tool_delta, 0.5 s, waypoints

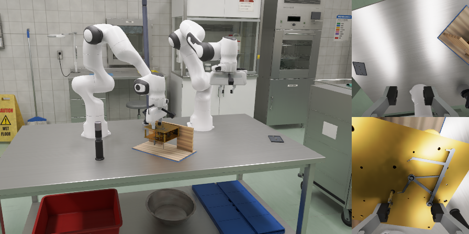R -97 505 1684, -1 100 0, -38 0 -93, 61. L 283 314 1706, 1 100 0, -100 1 -2, 38. Camera 663, 0 26 96, 100 -2 0

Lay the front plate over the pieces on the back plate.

R500500501500500500490 L500500500
